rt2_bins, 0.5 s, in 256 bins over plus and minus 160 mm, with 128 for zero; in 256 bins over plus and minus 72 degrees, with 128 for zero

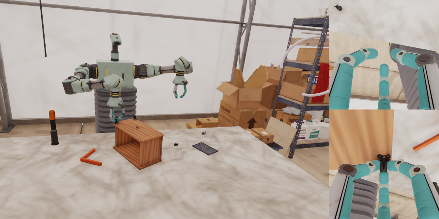R 529 -68 196, -1 0 -100, -17 -98 0, 11, tips 0 -15 145, 11 7 144, -11 6 145. L 405 398 300, 0 0 -100, 60 -80 0, 27, tips 0 22 146, 18 -11 146, -18 -11 146. Base. Camera 1831 -251 705, -89 34 -31, 34 94 6

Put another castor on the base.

0 128 128 127 128 128 128 255 128 128 128 128 128 128 128 128 128 128 128 128 128 128 128 206 128 128 128 128 128 128 128 128 128 128 128 128
